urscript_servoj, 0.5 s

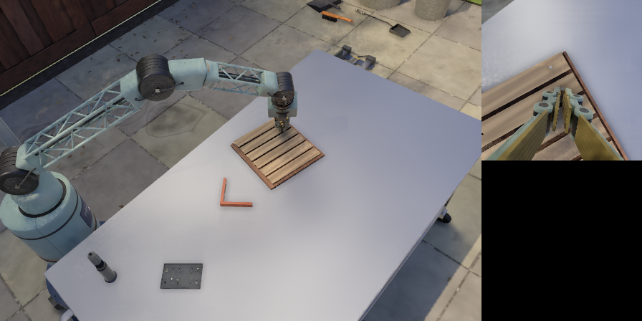R joints 5 62 56 20 61 -83, 1086 -2 48, 9 28 -95, 93 -37 -2, 6. Torso joints 10. Base. Camera 623 -1182 1404, 13 61 -78, 94 -33 -10
servoj([0.0959, 1.0763, 0.9729, 0.3460, 1.0564, -1.4477])
rq_move(247)
set_torso([0.010])
set_base([0.000, 0.000, 0.0000])

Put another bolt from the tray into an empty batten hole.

servoj([0.0961, 1.0793, 0.9726, 0.3465, 1.0547, -1.4490])
rq_move(255)
